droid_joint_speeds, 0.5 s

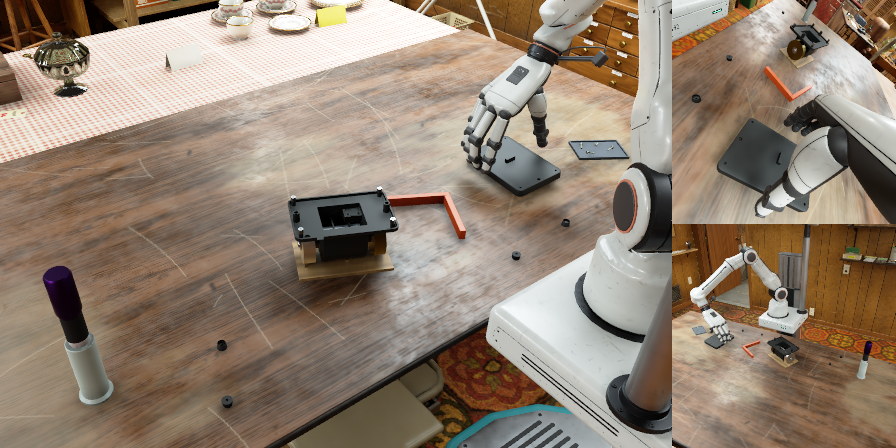R joints 36 31 96 -127 -88 75, 501 -220 54, -6 -8 -99, 11 99 -9, 136, tips 21 -14 176, 30 147 177, 6 147 178, -18 148 173, -40 146 147. Torso joints 428. Camera -271 785 766, 66 -46 -60, -58 -82 0

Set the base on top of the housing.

[0.01, 0.07, 0.01, -0.04, 0.09, -0.08, 0.00, 0.000, 0.000, 0.000, 0.000, 0.000, 0.000, 0.000, 0.000, 0.000, 0.000, 0.000, 0.000, 0.000, 0.000, 0.000, 0.000]
